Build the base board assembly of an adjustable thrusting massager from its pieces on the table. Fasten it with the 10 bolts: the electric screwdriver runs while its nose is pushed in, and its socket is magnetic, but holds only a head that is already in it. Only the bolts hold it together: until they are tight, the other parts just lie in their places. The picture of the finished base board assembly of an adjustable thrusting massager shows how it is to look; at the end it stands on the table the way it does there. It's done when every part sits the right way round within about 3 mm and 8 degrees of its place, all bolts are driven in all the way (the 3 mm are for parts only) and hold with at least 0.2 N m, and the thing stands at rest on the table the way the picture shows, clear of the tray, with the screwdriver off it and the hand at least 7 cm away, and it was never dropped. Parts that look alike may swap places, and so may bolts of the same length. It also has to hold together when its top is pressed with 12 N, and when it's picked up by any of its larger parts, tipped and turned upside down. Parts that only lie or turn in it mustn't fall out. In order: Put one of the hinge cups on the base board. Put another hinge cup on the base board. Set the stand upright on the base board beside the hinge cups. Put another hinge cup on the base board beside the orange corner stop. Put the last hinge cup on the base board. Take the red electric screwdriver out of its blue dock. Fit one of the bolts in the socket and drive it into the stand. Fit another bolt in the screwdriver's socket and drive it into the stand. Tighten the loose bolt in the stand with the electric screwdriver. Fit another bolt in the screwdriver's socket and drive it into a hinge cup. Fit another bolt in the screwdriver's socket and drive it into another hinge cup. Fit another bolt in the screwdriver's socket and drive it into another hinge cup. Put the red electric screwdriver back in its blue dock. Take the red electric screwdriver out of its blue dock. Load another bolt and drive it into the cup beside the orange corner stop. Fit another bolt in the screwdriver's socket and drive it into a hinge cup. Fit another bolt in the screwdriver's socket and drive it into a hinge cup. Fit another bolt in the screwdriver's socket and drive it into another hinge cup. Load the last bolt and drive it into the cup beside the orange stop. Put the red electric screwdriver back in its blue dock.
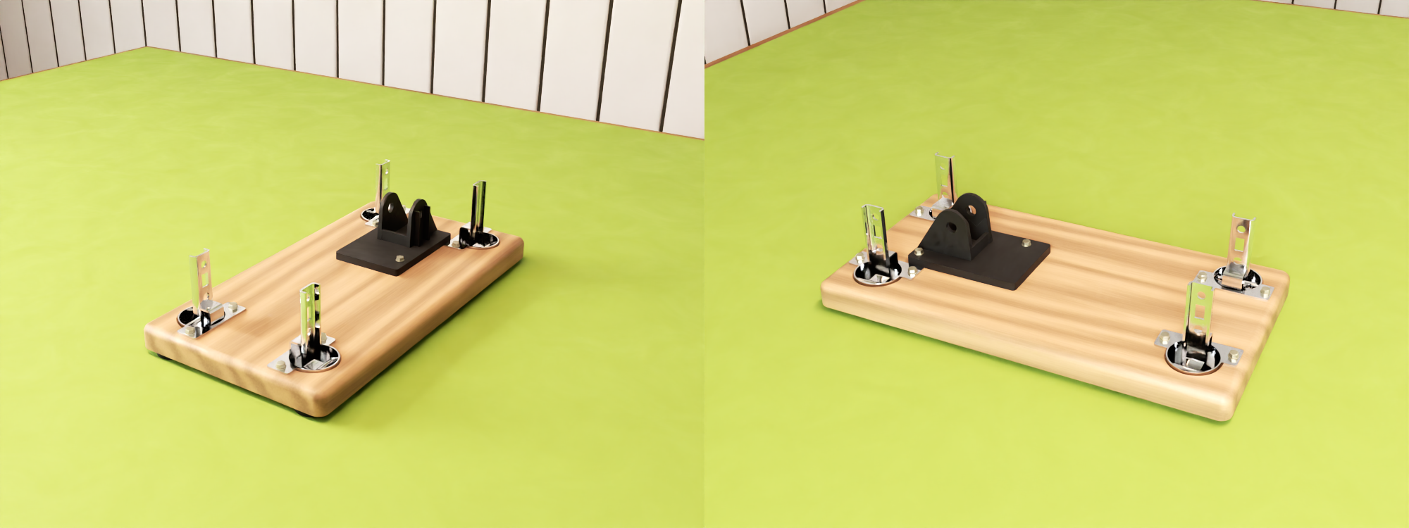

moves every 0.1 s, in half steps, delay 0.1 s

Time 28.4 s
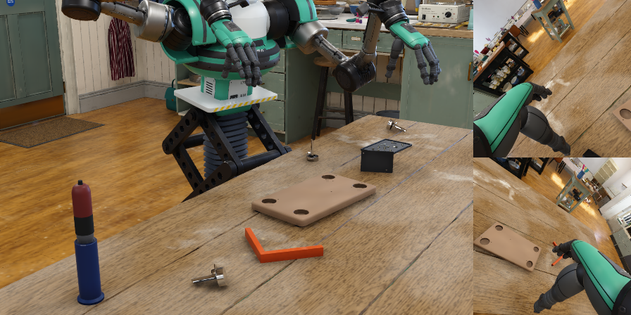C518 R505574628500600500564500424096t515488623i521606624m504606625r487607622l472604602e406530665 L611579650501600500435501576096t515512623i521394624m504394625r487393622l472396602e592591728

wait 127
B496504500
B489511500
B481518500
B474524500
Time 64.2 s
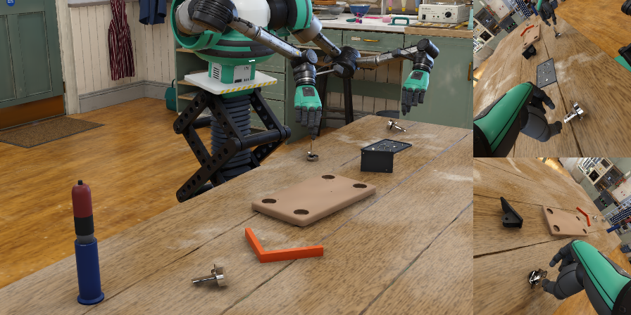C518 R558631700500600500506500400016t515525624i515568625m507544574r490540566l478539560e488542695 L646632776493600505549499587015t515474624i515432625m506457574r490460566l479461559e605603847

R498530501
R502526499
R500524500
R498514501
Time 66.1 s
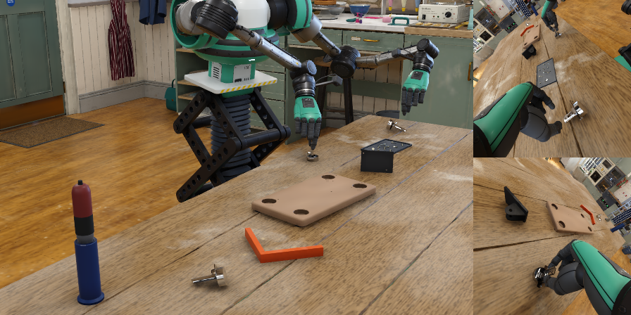C518 R558638700499600500507500400005t515533624i515561626m507544574r490540566l478539560e490546695 L646632776493600505549499587015t515474624i515432625m506457574r490460566l479461559e605603847

Rt500507498m500500497r500500497l501500497
Rm500500497r500500497
Rm500500497r500500497l500500498
Rm500500497r500500497l500500498
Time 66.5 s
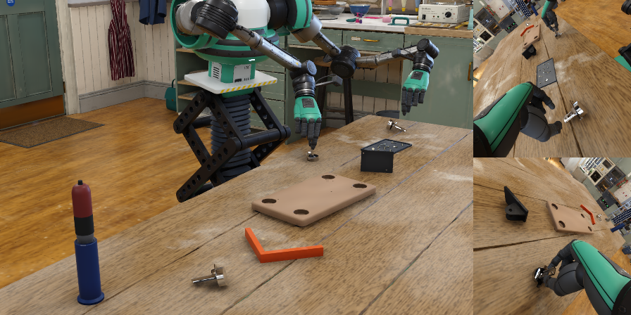C518 R558638700499600500507500400004t515533624i516559625m507544570r490540562l479539556e490547695 L646632776493600505549499587015t515474624i515432625m506457574r490460566l479461559e605603847

Rm500500497l500501498
Rm500500497r500501498l500501498
Rm500500497l500501498
R500496500
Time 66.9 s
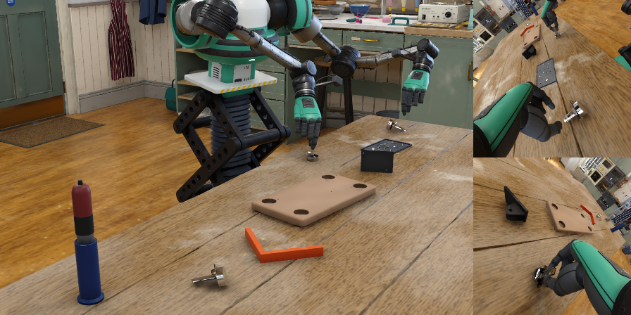C518 R558638700499600500507500400004t515533624i516559625m507544567r490540559l479540554e490547695 L646632776493600505549499587015t515474624i515432625m506457574r490460566l479461559e605603847

R500480500r499501499l500501499
R499460498e490476499
R499446498t501507498r500501499
R499444498
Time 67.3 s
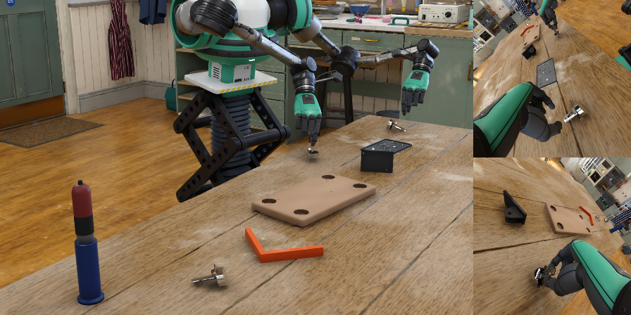C518 R558634700500600499507499400004t515533624i516559625m507544565r490542558l478541552e489544695 L646632776493600505549499587015t515474624i515432625m506457574r490460566l479461559e605603847

R502444499
R500458500e488476502
R500476500 Le498498501
Re498492501
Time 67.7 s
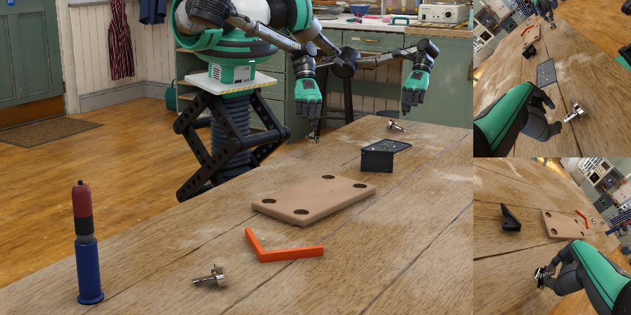C518 R558624700499600500507500400004t515533624i516559625m507544565r490542557l478541552e485539695 L646632776493600505549499587015t515474624i515432625m506457574r490460566l479461559e605603847

hold
R502494499
hold
hold
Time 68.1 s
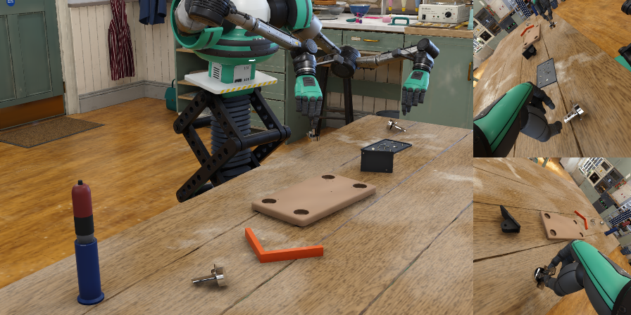C518 R558623700499600500507500400004t515533624i516559625m507544565r490542557l478541552e485538695 L646632776493600505549499587015t515474624i515432625m506457574r490460566l479461559e605603847

hold
hold
hold
hold
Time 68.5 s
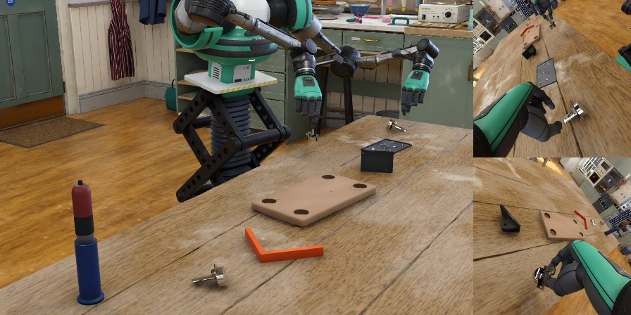C518 R558623700499600500507500400004t515533624i516559625m507544565r490542557l478541552e485538695 L646632776493600505549499587015t515474624i515432625m506457574r490460566l479461559e605603847

hold
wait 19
L497502502
L485514506
L477528508500498500500t500499500
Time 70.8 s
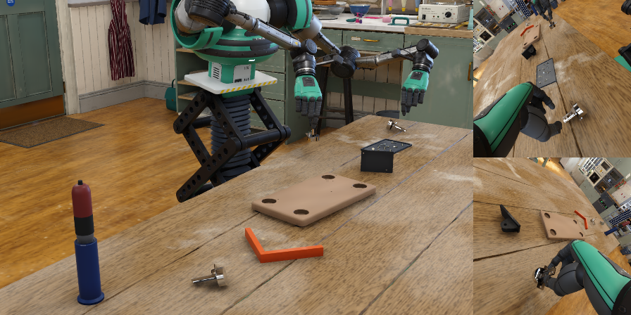C518 R558623700499600500507500400004t515533624i516559625m507544565r490542557l478541552e485538695 L646633776493600505549499587015t515474624i515432625m506457574r490460566l479461559e605603847

L481538506t500494499i500505499m500500499r500500499l500500499
L488542502t501489498i501511498m500500497r500500497l500500497
L495540498t500501500i500499500m500500499r500500499l501500500
L498532497t500505501m500500501r500500501l500500501
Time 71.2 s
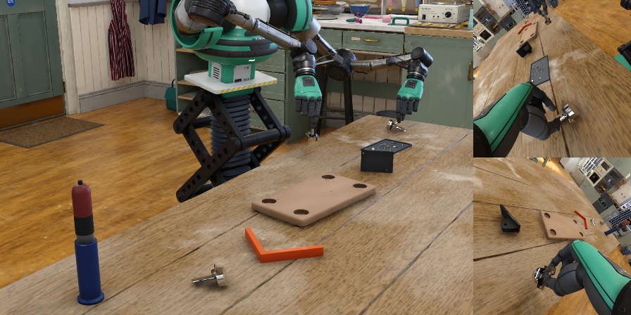C518 R558623700499600500507500400004t515533624i516559625m507544565r490542557l478541552e485538695 L642641777493600505548499588004t516467623i516439624m507457572r490460564l479461558e602606850

L499516498i499494501l500500502
Rt502507498 L498504501
hold
hold
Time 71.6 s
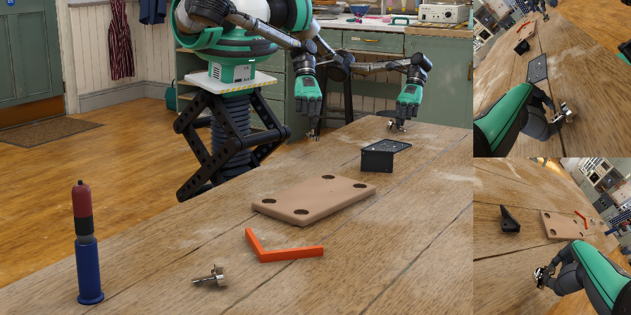C518 R558623700499600500507500400004t516533624i516559625m507544565r490542557l478541552e485538695 L642644777493600505548499588014t515473624i515433625m507457574r490460566l479461560e601607850

Rt500507498
hold
L500502500
L500508500
